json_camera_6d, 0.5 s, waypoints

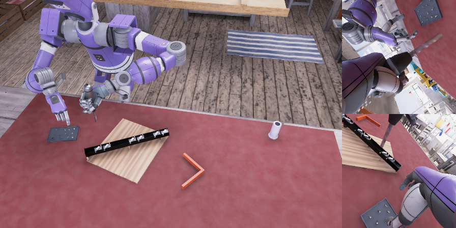R -513 21 1357, 1 70 72, 51 61 -60, 46, tips 15 5 123, 15 89 124, 6 44 74, -10 40 66. L -370 -10 1187, -32 78 -54, 93 13 -35, 0, tips 36 -64 103, 20 -35 72, 6 -35 71, -9 -30 67. Base. Camera 1082, -1 -72 -70
{"right": {"position": [-0.513, 0.021, 1.357], "rotation": [0.857, -0.372, 0.356, 0.515, 0.612, -0.600], "gripper": 0.046, "thumb": [0.015, 0.005, 0.123], "index": [0.015, 0.089, 0.124], "middle": [0.006, 0.044, 0.074], "ring": [-0.010, 0.040, 0.066]}, "left": {"position": [-0.370, -0.010, 1.187], "rotation": [0.201, 0.615, 0.763, 0.928, 0.131, -0.350], "gripper": 0.000, "thumb": [0.036, -0.064, 0.103], "index": [0.020, -0.035, 0.072], "middle": [0.006, -0.035, 0.071], "ring": [-0.009, -0.030, 0.067]}, "base": [0.000, 0.000, 0.000]}

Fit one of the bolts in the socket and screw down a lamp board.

{"right": {"position": [-0.512, 0.077, 1.412], "rotation": [0.858, -0.371, 0.356, 0.514, 0.611, -0.602], "gripper": 0.016, "thumb": [0.017, 0.027, 0.106], "index": [0.017, 0.069, 0.108], "middle": [0.006, 0.043, 0.074], "ring": [-0.010, 0.040, 0.065]}, "left": {"position": [-0.371, -0.010, 1.187], "rotation": [0.203, 0.610, 0.766, 0.927, 0.132, -0.350], "gripper": 0.000, "thumb": [0.034, -0.074, 0.096], "index": [0.021, -0.043, 0.054], "middle": [0.006, -0.042, 0.052], "ring": [-0.010, -0.041, 0.047]}, "base": [0.000, 0.000, 0.000]}
